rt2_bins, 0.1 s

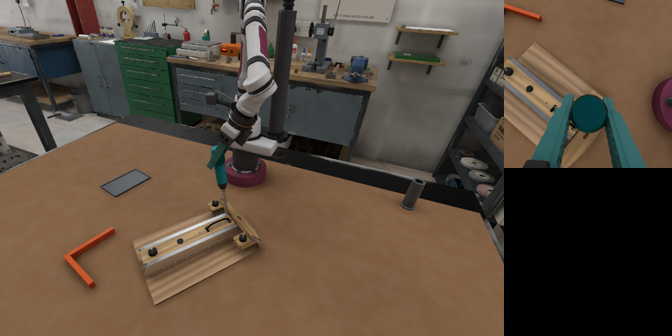R 277 31 232, 2 -47 -88, -100 -1 -1, 34. Camera 785 336 599, -78 -30 -55, -39 92 4

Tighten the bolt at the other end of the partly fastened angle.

0 128 132 128 123 128 128 175
